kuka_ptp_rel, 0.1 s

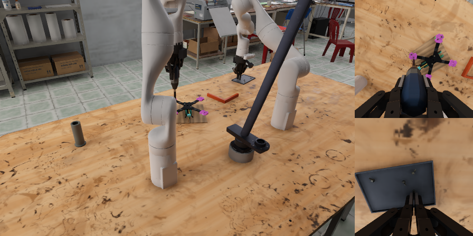R joints -3 57 41 81 -41 57 -124, 577 -563 788, 0 0 -100, -4 100 0, 2. L joints 41 15 3 100 -2 65 -62, 366 83 1012, 0 -1 -100, 42 -91 1, 34. Camera -542 664 1433, 72 -47 -52, -55 -84 0

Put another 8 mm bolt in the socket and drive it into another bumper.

R: PTP_REL {A1 -0.12, A2 -0.09, A3 0.09, A4 -0.25, A5 0.13, A6 0.31, A7 -0.04}
R: GRIP(0.0)
L: GRIP(24.0)
